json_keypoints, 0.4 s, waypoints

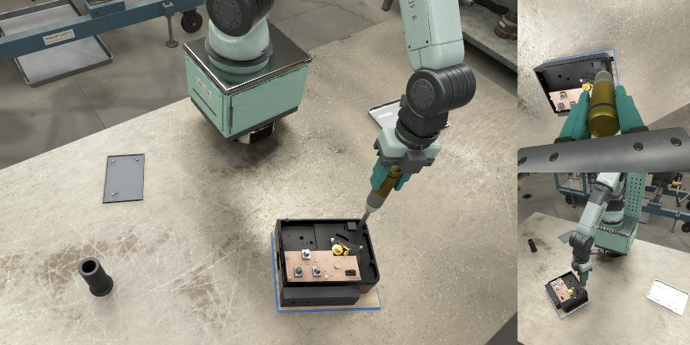R 471 6 237, 3 -6 -100, 52 85 -4, 34. Camera 662 -489 829, -46 40 -80, 57 82 8
{"arm": {"points": [468.2, 13.1, 356.9, 457.4, -17.2, 238.2, 485.4, 28.5, 236.1]}}

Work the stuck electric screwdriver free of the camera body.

{"arm": {"points": [468.8, 17.7, 355.6, 465.5, -0.7, 236.6, 475.9, 16.3, 235.4]}}
